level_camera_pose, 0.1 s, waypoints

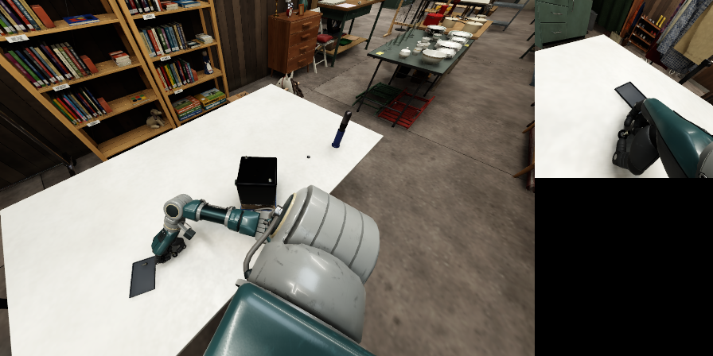R -350 713 182, 5 99 -13, -74 -5 -67, 13, tips 17 27 106, 18 66 108, 7 44 74, -10 40 66, -21 39 60. Base. Head -64 52. Camera 714, 0 79 61, 100 0 0
R412678295505599487426495433013t500500500i500500500m500500500r500500500l500500500 B500500500 E500500

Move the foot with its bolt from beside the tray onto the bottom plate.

R412679295504599486426494433013i500499500l499500499 E502500
